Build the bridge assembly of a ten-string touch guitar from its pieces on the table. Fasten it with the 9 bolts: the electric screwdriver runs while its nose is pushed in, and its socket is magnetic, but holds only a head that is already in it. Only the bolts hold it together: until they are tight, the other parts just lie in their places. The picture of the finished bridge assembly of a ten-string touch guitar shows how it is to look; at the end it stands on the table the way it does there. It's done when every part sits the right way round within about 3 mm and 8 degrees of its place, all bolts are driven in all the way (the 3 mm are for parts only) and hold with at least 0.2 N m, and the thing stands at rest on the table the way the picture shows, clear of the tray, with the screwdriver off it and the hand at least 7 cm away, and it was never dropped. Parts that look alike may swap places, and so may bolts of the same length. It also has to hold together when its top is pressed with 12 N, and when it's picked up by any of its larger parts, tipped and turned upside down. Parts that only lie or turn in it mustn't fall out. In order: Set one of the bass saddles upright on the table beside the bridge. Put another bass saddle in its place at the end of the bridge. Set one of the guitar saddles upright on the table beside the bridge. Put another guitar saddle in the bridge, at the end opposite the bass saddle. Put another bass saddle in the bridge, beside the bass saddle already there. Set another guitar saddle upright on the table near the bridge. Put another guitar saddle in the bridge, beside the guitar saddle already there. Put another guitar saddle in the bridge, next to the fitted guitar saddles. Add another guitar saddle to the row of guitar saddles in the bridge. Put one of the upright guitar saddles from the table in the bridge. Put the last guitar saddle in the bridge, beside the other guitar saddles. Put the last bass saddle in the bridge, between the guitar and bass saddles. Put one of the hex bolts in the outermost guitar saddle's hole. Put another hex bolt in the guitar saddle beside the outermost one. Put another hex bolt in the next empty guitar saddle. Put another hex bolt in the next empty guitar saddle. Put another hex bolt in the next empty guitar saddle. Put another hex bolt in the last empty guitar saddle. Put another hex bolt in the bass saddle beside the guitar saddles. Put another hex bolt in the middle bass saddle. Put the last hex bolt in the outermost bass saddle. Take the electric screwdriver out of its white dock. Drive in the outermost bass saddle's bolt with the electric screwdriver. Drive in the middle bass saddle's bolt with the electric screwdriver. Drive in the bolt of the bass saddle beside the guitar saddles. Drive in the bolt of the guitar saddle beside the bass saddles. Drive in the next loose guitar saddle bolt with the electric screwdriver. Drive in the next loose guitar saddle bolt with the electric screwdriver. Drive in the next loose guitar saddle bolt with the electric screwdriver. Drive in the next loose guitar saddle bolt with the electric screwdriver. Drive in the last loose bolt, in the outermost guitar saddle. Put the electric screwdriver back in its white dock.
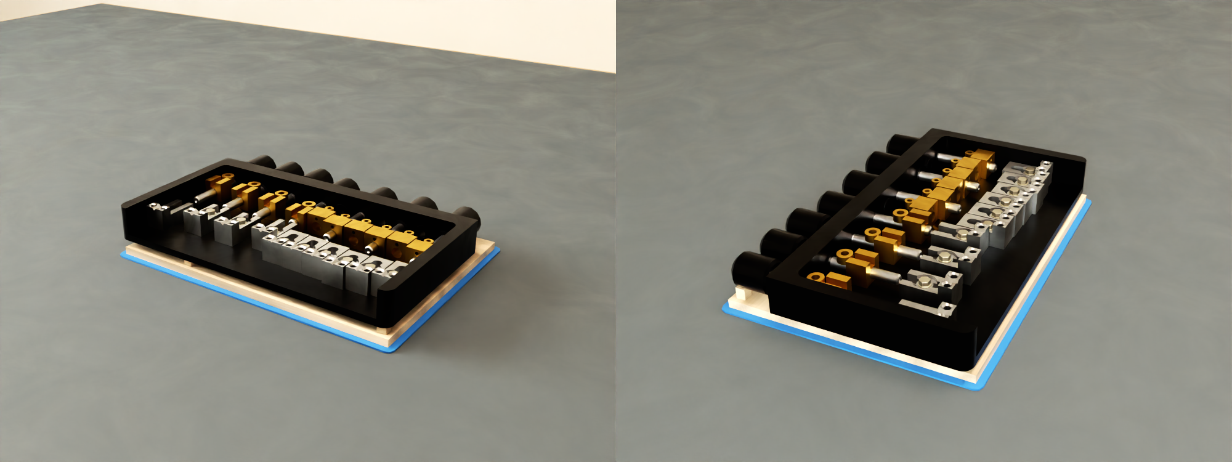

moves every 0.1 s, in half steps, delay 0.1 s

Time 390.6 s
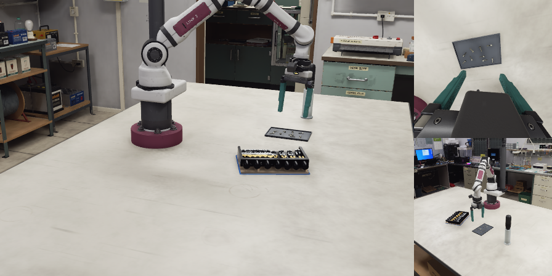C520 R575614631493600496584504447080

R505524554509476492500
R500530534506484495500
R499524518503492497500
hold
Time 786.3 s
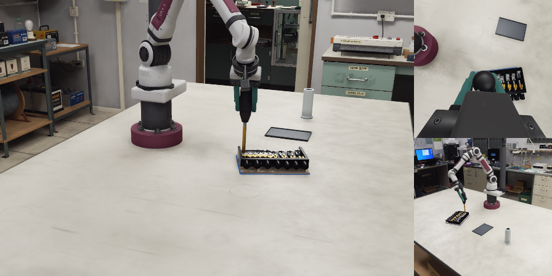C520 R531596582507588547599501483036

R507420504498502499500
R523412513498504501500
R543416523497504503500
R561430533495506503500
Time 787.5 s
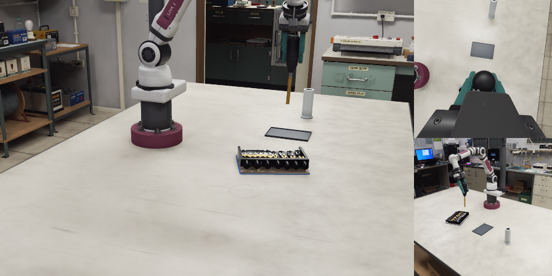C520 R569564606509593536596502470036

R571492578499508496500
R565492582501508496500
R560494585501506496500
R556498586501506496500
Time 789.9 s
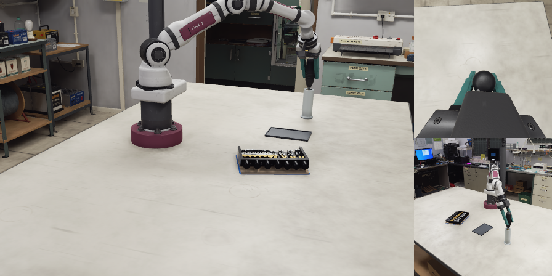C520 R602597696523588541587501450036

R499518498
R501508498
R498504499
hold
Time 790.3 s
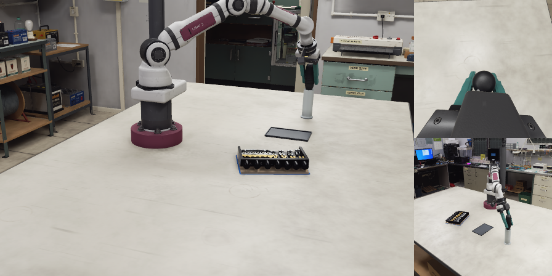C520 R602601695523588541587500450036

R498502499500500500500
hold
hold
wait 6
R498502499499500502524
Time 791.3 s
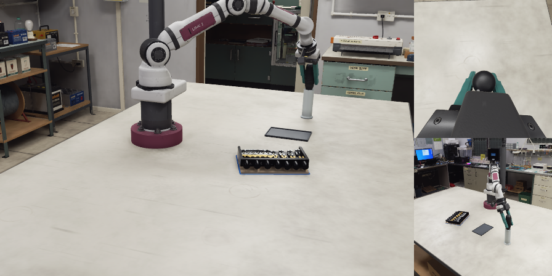C520 R602601696524588541587500450036

hold
hold
hold
hold
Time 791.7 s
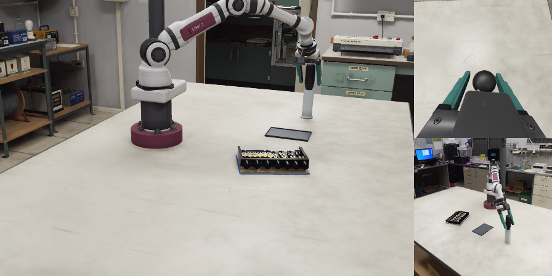C520 R602602695523588541587501450060

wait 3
R499494498
R494480492
R488462484
R487446475
R485434468
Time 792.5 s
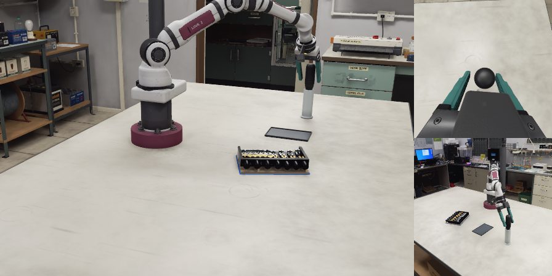C520 R601597694523588541587500450060

R481428465
R482430470
R485440474
R487452479
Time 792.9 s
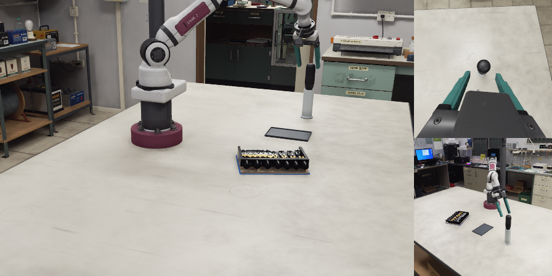C520 R597582687524588541587500450060

R488462484
R493476489
R497490495
hold
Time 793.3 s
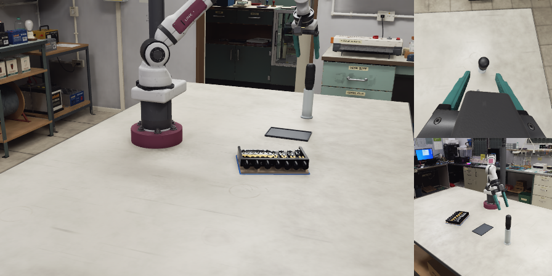C520 R595574683523588541587500450060

hold
hold
hold
hold
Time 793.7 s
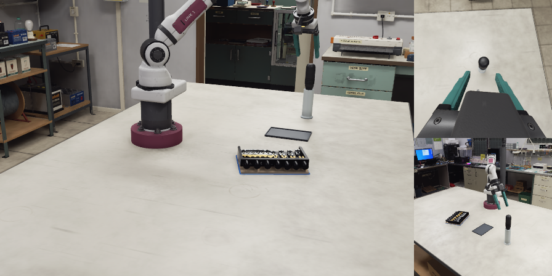C520 R595574683523588541587501450060

hold
hold
hold
hold
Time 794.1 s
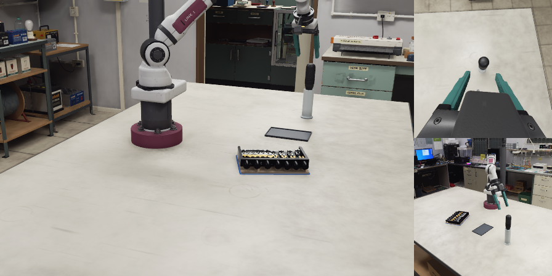C520 R595574683523588541587501450060

done
